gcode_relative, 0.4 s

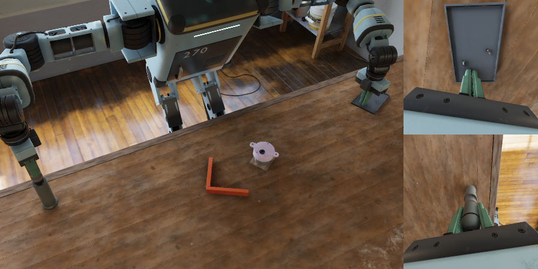R 359 -662 931, 0 0 -100, -98 -17 0, 30. L 426 528 779, 0 0 -100, 99 12 0, 2. Base. Camera 1139 -537 1727, -62 31 -72, 44 90 1

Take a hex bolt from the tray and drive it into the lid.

T1 G91 G1 X-3.8 Y0.7 Z50.0 A-0.5 B-1.0 C0.0 S0.4
T2 G91 G1 X3.7 Y-19.4 Z34.6 A-4.0 B-1.9 C-8.6 S3.4
